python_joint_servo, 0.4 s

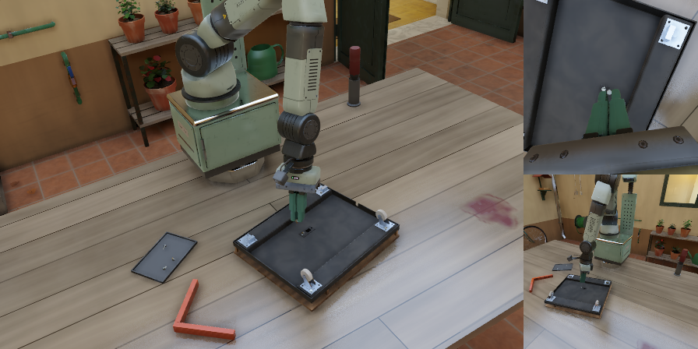R joints -28 48 -22 128 92 5 151, 393 -7 78, 16 -16 -97, -74 -67 -1, 6. Camera 1191 -469 869, -73 35 -58, 48 87 -9
arm.servo_j([-0.496, 0.834, -0.383, 2.230, 1.600, 0.086, 2.632])
arm.gripper.move(0.006)

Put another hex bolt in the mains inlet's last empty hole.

arm.servo_j([-0.676, 0.932, -0.425, 2.185, 1.799, 0.086, 2.594])
arm.gripper.move(0.000)
